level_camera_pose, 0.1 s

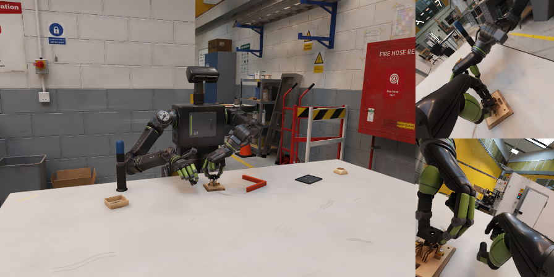R -42 423 1194, 46 74 -49, 19 -62 -76, 10, tips 17 30 107, 18 65 108, 6 44 74, -10 40 66, -21 39 60. L 31 410 1273, -7 100 5, 98 6 18, 27, tips 15 -27 124, 23 -70 125, 6 -68 125, -10 -43 56, -22 -42 51. Base. Camera 468, 0 19 98, 100 -1 0
R490606548546574451519438424010t500500500i500500500m500500500r500500500l500500500 L508602568493600505598506518027t500500500i500500500m500500500r500500500l500500500 B500500500

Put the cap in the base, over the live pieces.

R490606548546574451519438424009 L508603568493600505598506518012t501490497i500502500m500507498
